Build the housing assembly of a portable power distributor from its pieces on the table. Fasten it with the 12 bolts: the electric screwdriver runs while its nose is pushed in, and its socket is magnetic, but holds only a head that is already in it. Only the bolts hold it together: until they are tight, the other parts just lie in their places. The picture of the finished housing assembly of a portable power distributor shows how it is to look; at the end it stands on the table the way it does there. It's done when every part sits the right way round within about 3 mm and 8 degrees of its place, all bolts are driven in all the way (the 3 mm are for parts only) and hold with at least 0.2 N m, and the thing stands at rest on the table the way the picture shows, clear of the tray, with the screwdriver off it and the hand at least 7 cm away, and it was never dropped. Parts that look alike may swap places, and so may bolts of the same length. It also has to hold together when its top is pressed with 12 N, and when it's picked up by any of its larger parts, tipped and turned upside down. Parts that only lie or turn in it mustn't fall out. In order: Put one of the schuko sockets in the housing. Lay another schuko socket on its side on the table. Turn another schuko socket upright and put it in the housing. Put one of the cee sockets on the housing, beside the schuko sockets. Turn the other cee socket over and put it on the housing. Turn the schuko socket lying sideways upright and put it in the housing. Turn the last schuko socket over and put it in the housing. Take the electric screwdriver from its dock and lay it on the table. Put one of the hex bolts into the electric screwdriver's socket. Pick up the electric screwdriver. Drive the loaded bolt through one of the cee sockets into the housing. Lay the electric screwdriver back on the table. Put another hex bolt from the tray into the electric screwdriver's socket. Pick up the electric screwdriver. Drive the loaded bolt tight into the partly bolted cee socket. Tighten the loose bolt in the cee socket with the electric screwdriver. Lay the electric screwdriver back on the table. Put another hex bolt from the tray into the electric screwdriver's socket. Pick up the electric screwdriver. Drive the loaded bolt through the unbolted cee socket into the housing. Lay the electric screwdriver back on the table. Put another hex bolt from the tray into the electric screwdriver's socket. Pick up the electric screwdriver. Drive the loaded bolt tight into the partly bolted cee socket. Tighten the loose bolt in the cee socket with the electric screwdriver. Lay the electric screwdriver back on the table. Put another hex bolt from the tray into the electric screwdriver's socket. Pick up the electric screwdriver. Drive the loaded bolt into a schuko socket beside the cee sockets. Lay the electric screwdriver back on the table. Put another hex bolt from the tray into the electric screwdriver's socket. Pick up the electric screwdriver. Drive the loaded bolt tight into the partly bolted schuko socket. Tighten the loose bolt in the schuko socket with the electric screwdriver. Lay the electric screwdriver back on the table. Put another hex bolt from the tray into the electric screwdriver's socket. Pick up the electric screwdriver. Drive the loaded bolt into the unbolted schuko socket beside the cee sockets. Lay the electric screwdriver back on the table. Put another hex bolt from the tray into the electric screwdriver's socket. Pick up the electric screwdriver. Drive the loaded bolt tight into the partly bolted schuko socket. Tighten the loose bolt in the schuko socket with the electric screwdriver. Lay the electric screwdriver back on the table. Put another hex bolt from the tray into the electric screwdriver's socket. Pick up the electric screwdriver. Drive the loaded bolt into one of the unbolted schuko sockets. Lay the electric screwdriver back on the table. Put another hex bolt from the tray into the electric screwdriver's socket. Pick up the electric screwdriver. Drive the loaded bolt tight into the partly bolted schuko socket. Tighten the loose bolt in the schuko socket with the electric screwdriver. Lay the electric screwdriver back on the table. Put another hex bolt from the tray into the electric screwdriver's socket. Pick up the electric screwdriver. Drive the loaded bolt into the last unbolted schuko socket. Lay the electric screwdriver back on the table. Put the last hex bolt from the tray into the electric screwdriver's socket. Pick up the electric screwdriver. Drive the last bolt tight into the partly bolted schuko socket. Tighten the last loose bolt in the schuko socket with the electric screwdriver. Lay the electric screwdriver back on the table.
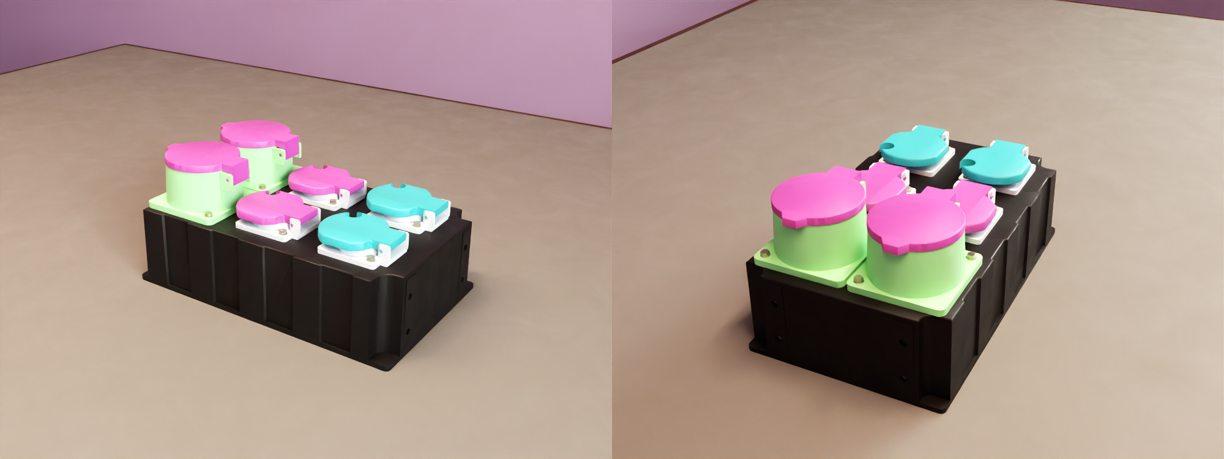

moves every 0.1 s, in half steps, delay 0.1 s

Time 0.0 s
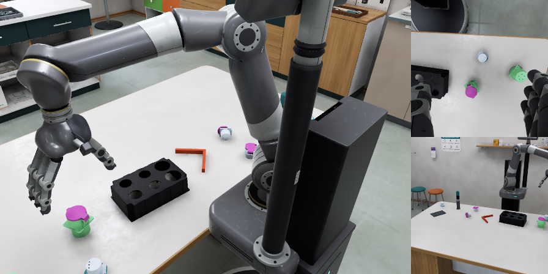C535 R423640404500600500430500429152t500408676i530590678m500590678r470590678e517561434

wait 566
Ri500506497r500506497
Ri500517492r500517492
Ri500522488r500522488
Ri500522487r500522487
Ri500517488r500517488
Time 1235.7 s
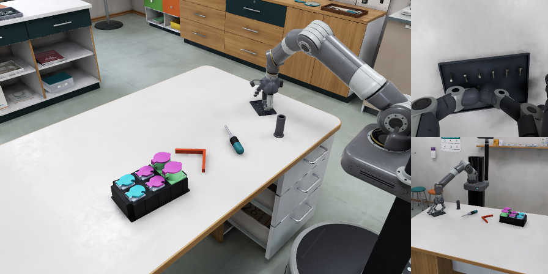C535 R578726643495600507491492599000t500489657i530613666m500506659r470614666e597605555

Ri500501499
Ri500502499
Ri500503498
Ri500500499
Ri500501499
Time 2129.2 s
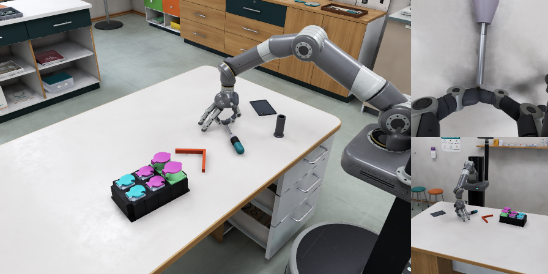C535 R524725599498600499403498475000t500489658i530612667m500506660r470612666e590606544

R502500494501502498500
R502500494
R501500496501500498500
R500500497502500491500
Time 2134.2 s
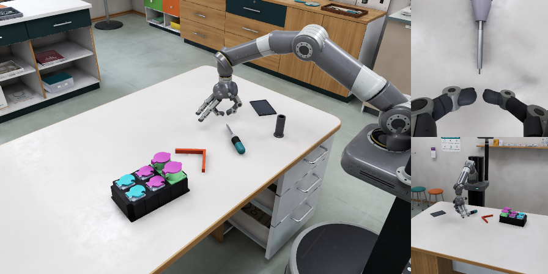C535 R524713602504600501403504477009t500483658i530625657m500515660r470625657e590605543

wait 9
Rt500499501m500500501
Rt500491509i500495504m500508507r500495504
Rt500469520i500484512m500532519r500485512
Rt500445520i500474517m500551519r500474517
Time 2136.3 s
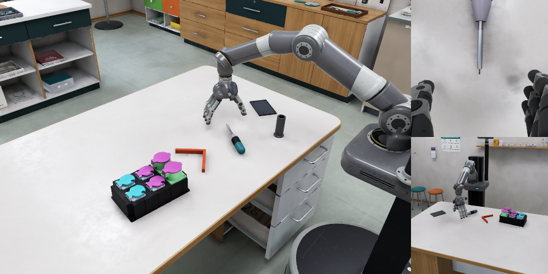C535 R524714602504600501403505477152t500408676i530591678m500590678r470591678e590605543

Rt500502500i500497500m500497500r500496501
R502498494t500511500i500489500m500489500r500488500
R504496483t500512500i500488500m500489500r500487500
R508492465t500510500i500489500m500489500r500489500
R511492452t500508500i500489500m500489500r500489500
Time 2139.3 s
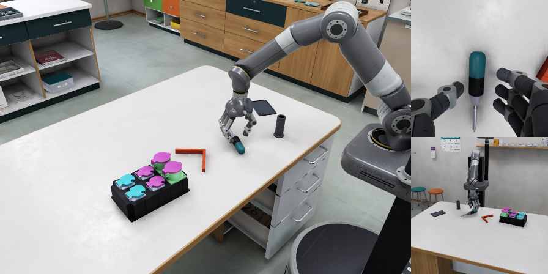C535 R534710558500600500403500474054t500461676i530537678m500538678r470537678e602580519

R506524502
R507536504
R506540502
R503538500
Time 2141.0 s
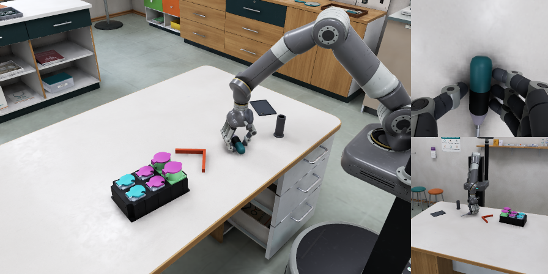C535 R536723558500600500403500474038t500468676i530529678m500530678r470529678e597585521

Rt500504500i500495500m500495500r500495500
Rt500499500i500495500m500495500r500495500
Ri500499500m500499500r500500499
Rt500510497i500496498m500496498r500496498
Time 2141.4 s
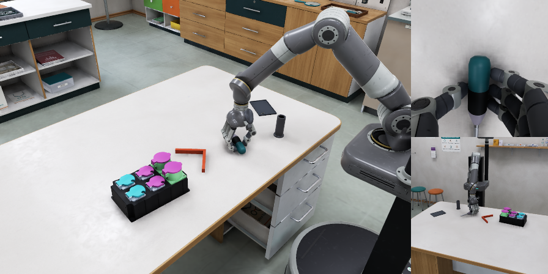C535 R536723558500600500403500474034t500468676i530525678m500525678r470525678e597585521

Rt500521493i500492497m500492497r500492497
Rt500528489i500487495m500488496r500487496
Rt500526490i500487496
hold
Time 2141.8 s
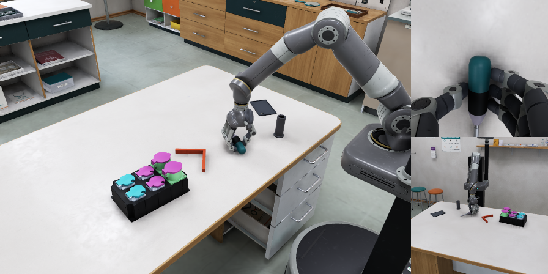C535 R536723558500600500403500474030t500472675i530524678m500525678r470525677e597585521

Rt500524491
hold
hold
hold
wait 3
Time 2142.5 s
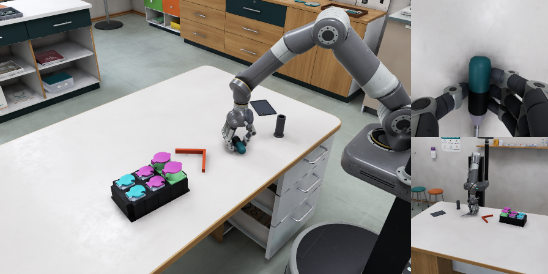C535 R536723558500600500403500474030t500472675i530524678m500524678r470524677e597585521

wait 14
Rm500487496
hold
hold
hold
hold
hold
hold
hold
hold
hold
hold
hold
Ri500486495
hold
hold
hold
hold
hold
hold
hold
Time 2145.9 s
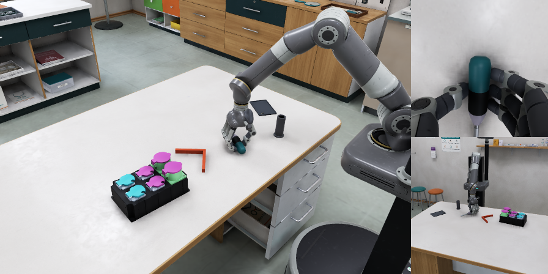C535 R536723558500600500403500474030t500471675i530524678m500524678r470524677e597585521

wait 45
R500496500
R496486499
R491472495497502500500
R480456486493506499500
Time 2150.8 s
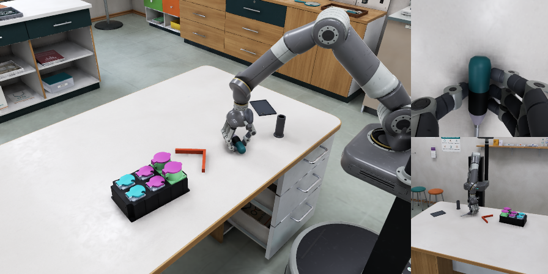C535 R536721558500600499403500474030t500472675i530524678m500524678r470525678e598584521

R467448480488510498500
R452442473484514497500
R443438468478518498500t500523492
R440438463476520498500
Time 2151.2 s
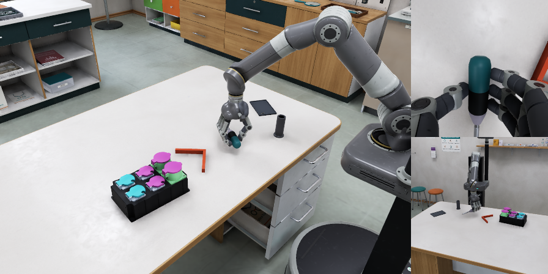C535 R529711554501600491402499481030t500471675i530524678m500524678r470525678e598584521

R438440459474522497500i500487496
R439442454473522498500
R439444454473522501500
R437444457473522501500
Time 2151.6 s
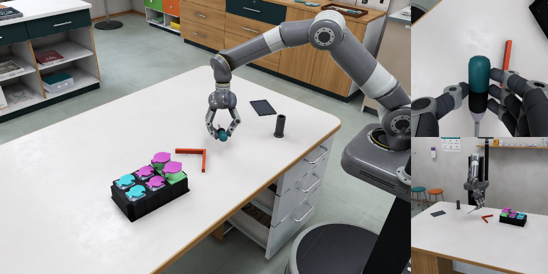C535 R514697543499595470400499500030t500471675i530524677m500524678r470525678e594589525

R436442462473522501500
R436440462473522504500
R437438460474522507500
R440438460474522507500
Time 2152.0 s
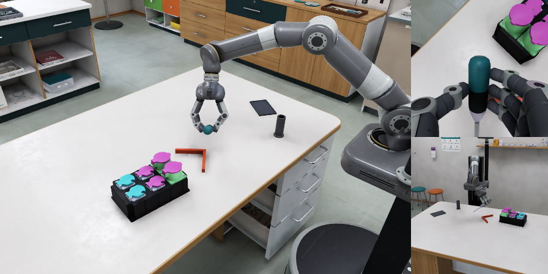C535 R499684533492588452401500516030t500471675i530524677m500524678r470525678e591594529

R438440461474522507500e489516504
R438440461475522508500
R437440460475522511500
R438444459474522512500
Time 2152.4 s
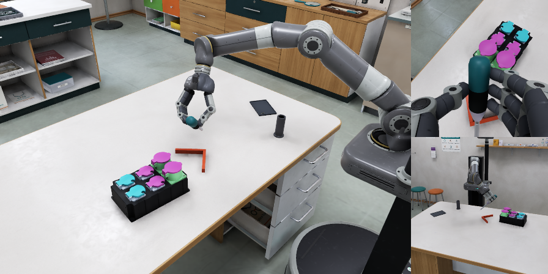C535 R485671524479576439405500532030t500471675i530524677m500524678r470525678e589598529

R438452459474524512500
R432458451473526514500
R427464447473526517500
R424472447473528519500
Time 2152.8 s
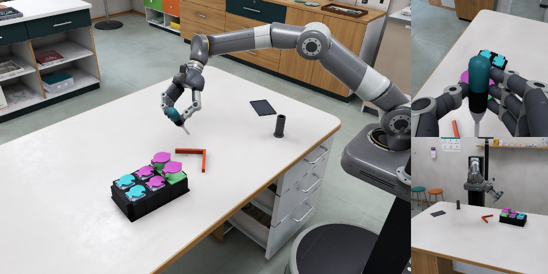C535 R470660514462561430412500548030t500471675i530524677m500524678r470525678e588599529

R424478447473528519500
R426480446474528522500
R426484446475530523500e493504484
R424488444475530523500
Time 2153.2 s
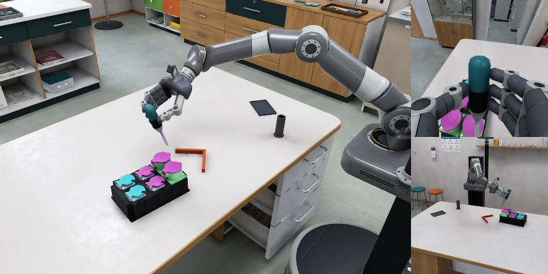C535 R453655502440539430424499564030t500471675i530524677m500524678r470525678e586601526

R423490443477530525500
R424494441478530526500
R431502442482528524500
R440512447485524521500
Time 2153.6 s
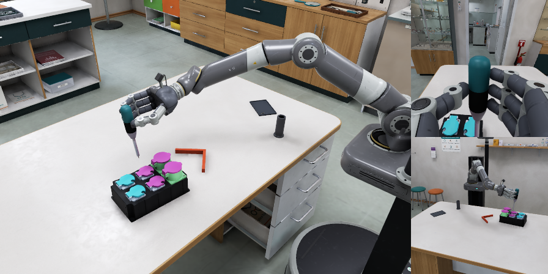C535 R435652490422515439438499579030t500472675i530524677m500524678r470525678e581608524

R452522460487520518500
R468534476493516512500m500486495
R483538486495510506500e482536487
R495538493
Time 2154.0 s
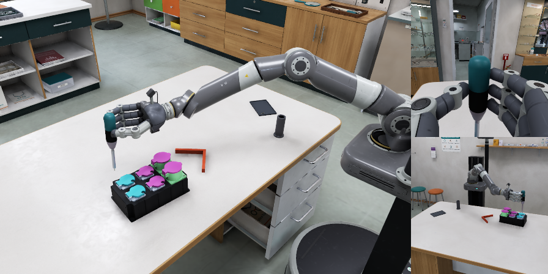C535 R426657483415502448448500586030t500472675i530524677m500524678r470524678e576617522

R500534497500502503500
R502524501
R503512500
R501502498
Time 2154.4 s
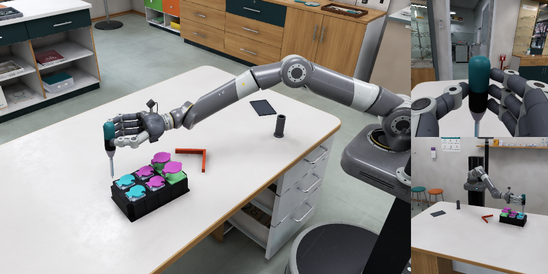C535 R425664482413500450450500587030t500472675i530524677m500524677r470524678e574622521

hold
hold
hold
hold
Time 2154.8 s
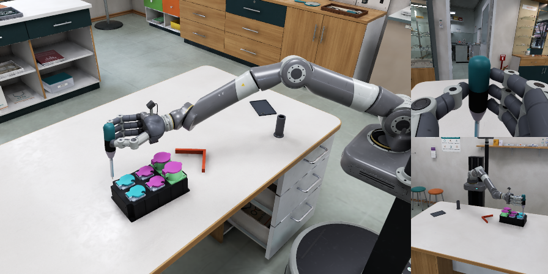C535 R425665482413500450450499587030t500472675i530524677m500524677r470524678e574622521

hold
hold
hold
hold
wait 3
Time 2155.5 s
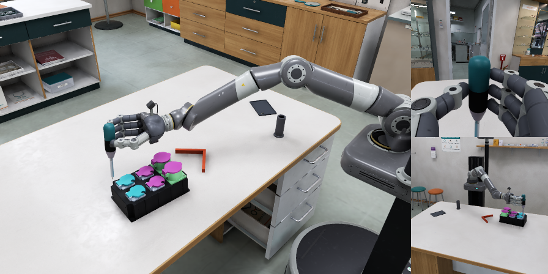C535 R425665482413500450450499587030t500472675i530524677m500524677r470524678e574622521

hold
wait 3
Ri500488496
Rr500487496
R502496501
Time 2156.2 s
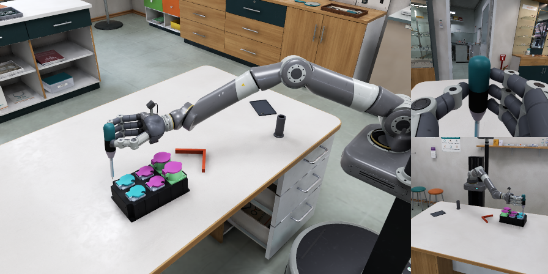C535 R425665482413500450450499587030t500472675i530524677m500524677r470524678e574622521

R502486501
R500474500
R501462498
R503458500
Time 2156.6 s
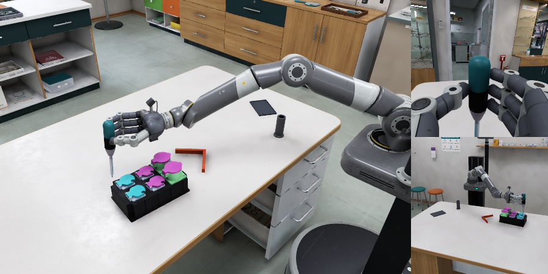C535 R425660482413500450450500587030t500472675i530524677m500524677r470524678e575620521

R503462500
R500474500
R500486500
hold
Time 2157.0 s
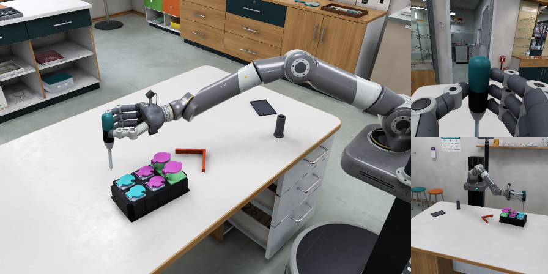C535 R425655482413500450450500587030t500472675i530524677m500524677r470524678e576617521

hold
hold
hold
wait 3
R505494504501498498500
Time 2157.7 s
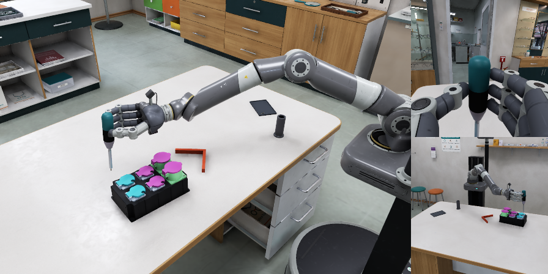C535 R425655482413500450450500587030t500472675i530524677m500524677r470524678e576616521

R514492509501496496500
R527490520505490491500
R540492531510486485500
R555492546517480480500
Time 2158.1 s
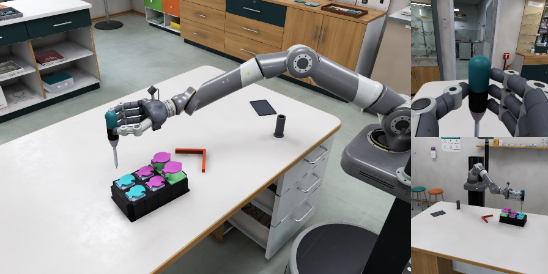C535 R429654485416506446446500584030t500472675i530524677m500524677r470524678e578613522

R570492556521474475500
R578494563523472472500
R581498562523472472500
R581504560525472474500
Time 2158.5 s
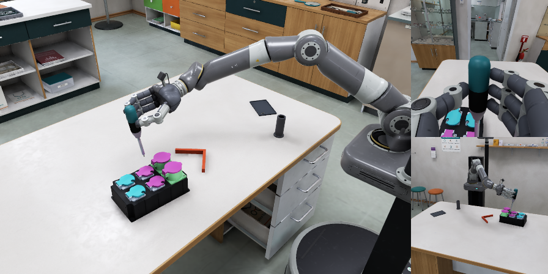C535 R447654498433532434430499571030t500472675i530524677m500524677r470524678e586601526

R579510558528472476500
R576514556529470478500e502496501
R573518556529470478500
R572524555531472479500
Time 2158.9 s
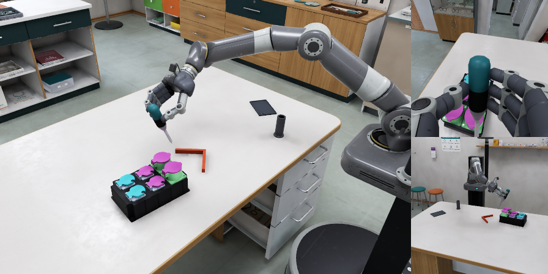C535 R462657508451553431418498557030t500472675i530524677m500524677r470524678e588598527

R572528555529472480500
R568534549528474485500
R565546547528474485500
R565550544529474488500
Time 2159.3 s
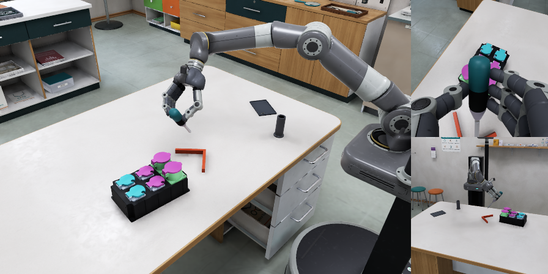C535 R478664520471573438408498540029t500472675i530524677m500524677r470524678e588598528

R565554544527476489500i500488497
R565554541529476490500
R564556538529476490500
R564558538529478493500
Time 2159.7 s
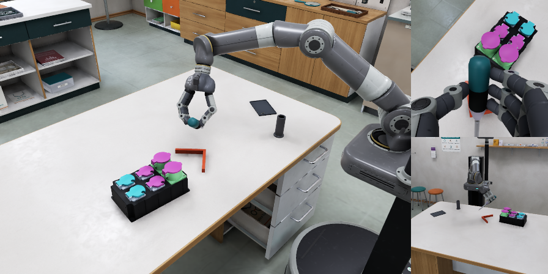C535 R492677529487586451403498523029t500472675i530524678m500524677r470524678e590596527

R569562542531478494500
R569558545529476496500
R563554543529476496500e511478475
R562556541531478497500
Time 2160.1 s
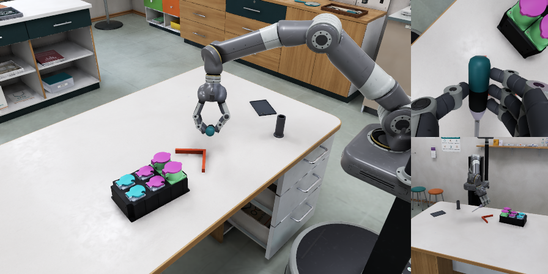C535 R508692540497596472400498504029t500472675i530524678m500524677r470524678e594589522

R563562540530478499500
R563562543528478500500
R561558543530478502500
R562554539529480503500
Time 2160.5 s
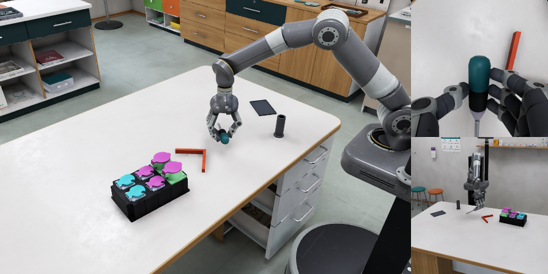C535 R522706550500600493401499487029t500472675i530524678m500524677r470524678e597584518

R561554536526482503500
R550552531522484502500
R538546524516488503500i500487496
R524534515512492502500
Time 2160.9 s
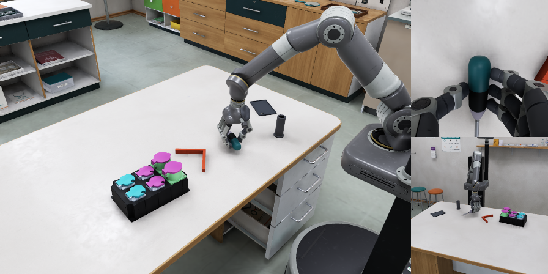C535 R532718557497600508403499475029t500472675i530524678m500524677r470524678e599583516

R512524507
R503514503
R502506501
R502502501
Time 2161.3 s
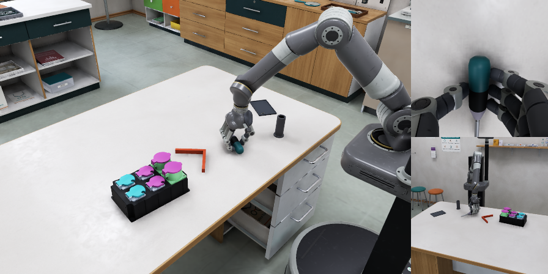C535 R534722558497599510404499474029t500472675i530524678m500524677r470524678e598584516

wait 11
R502506501t500521493i500488496m500488496r500489496
Rt500510497i500495498m500494498r500495498
Rt500499500i500501500m500501500r500501500
Rt500498500i500502500m500502500r500502500
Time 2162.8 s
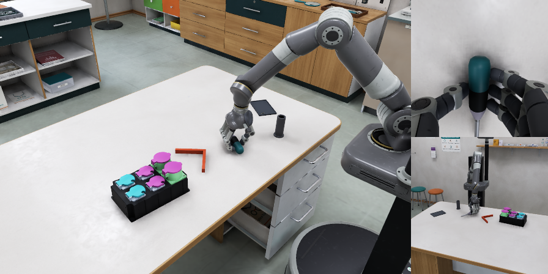C535 R534722558496599511404499474030t500471675i530524678m500525677r470524677e598584516

Rt500497500i500503500m500503500r500503500
R500504500t500497500i500504500m500504500r500504500
Rt500490500i500511500m500510500r500511500
Rt500489500
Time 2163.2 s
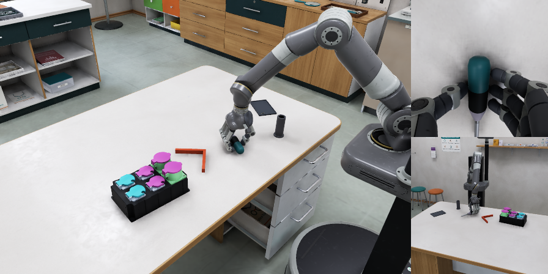C535 R534722558497599511404500474038t500467675i530528678m500529678r470528678e597584516

Rt500492500m500507500
Rt500498500i500503500
hold
R500480500
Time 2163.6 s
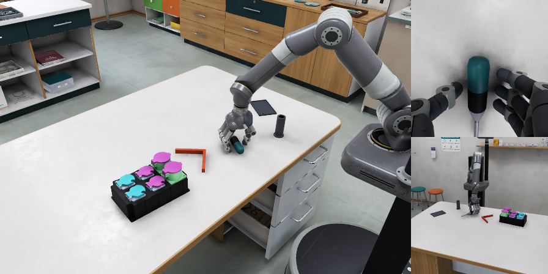C535 R534722558497599511404500474055t500459675i530537678m500537678r470537678e597584516

R499454502
R499438502
R500438503e526476485
R500458503
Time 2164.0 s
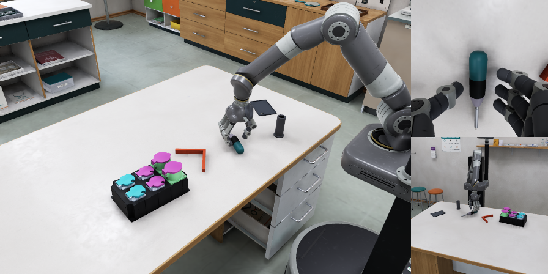C535 R534712558496599511404499474054t500460675i530537678m500537678r470537678e601580515

R500482500
hold
hold
hold
hold
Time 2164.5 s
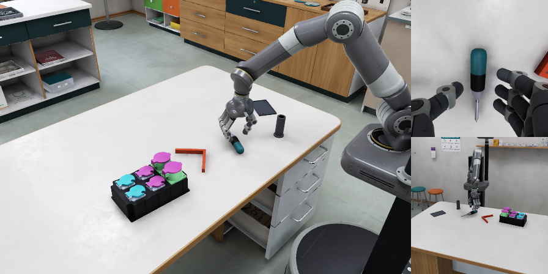C535 R534708558497599511404500474054t500460675i530537678m500537678r470537678e604578513

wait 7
R502502501498500499500
R502502501496500499500
R502504501491500498500
R503506503487498497500
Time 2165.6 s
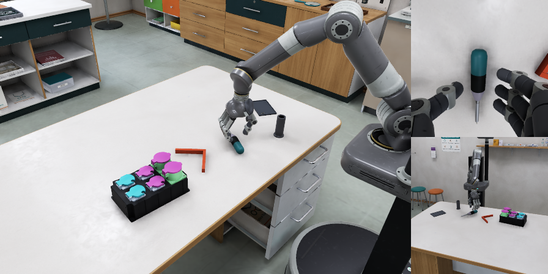C535 R534709558498600508404500474054t500460675i530537678m500537678r470537678e603578514

R503508503487498497500
R503506503491500498500
R502502501496500499500
hold
